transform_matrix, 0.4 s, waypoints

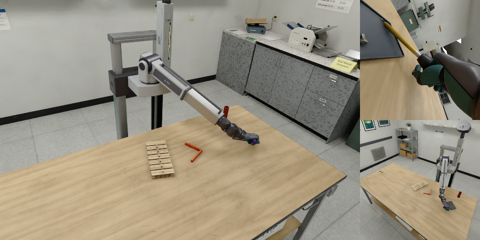R 792 440 774, 50 26 -83, 17 90 39, 0, tips 36 66 102, 19 32 74, 5 29 74, -8 26 68, -20 28 67. Base. Camera 1591 -749 1815, -69 47 -55, 53 85 6
matrix: -0.849 0.174 0.499 0.792 0.340 0.903 0.263 0.440 -0.405 0.393 -0.826 0.774; gripper: 0.000; thumb: 0.036 0.066 0.102; index: 0.019 0.032 0.074; middle: 0.005 0.029 0.074; ring: -0.008 0.026 0.068; little: -0.020 0.028 0.067
base: 0.000 0.000 0.000

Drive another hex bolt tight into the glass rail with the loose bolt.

matrix: -0.850 0.175 0.497 0.789 0.339 0.903 0.262 0.442 -0.403 0.391 -0.827 0.774; thumb: 0.034 0.068 0.099; index: 0.020 0.030 0.068; ring: -0.008 0.026 0.064; little: -0.017 0.029 0.053
